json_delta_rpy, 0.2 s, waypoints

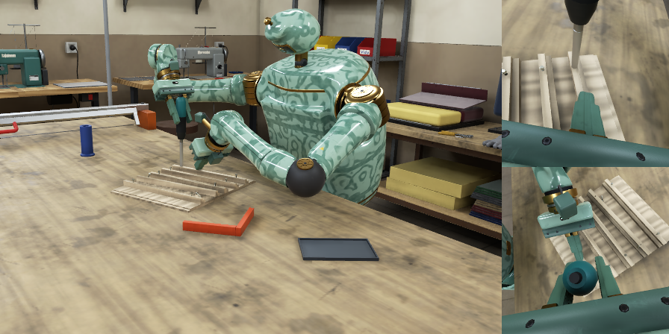R 487 -161 170, 0 57 -82, 100 0 0, 29. L 461 -111 37, 0 -72 -69, -100 1 -1, 0. Base. Camera 1206 1175 439, -57 -78 -26, -81 58 2

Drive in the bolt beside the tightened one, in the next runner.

{"right": {"position": {"x": 1.4, "y": 0.2, "z": -1.9}, "rotation": {"roll": 0.0, "pitch": 0.2, "yaw": -0.1}, "grip": 0.01}, "left": {"position": {"x": 0.1, "y": -0.5, "z": -8.4}, "rotation": {"roll": 1.0, "pitch": 0.5, "yaw": 0.0}}, "base": {"forward": 0.0, "left": -0.1, "turn_left": 0.0}}
